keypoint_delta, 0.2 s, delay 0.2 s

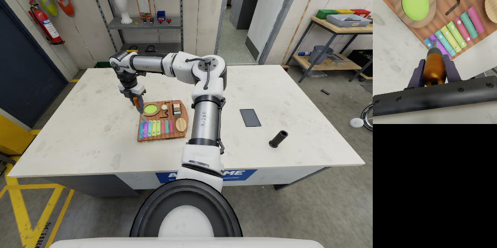R -247 492 515, 1 100 0, 94 -1 -34, 34. Base. Head 0 52. Camera 683, 0 79 62, 100 0 0

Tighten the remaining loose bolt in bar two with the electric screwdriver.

R500504500532499489468500512 B500500500 E500500
